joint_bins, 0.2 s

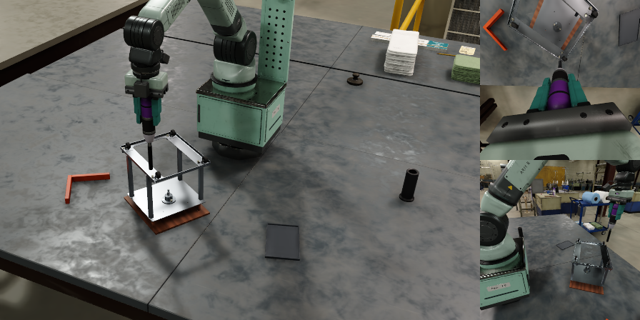R joints 1 35 2 73 -1 72 -11, 561 -27 369, 0 0 -100, -21 98 0, 33. Camera 1627 648 1026, -79 -31 -53, -39 92 4

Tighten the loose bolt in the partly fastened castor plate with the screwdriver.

128 126 128 135 128 123 128 0
